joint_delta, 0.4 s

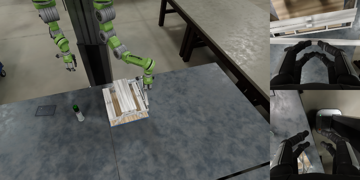R joints -29 -68 71 114 113 157 -40, 236 -106 983, 0 2 -100, -100 -3 0, 32, tips 19 -24 147, 18 24 147, -18 24 147, -18 -24 146. L joints 43 -2 50 61 54 -141 18, 401 505 922, -1 1 -100, -99 -13 1, 13, tips 18 13 146, 18 -16 146, -18 -6 145, -18 6 145. Torso joints 774. Base. Camera 1208 404 1909, -62 1 -78, 0 100 0

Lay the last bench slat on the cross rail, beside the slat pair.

R501501499501501499500501t500500499i500501499m500500500r500500500 L480498492485470545579487t500489495i500517493m500514493r500486493 B500500500
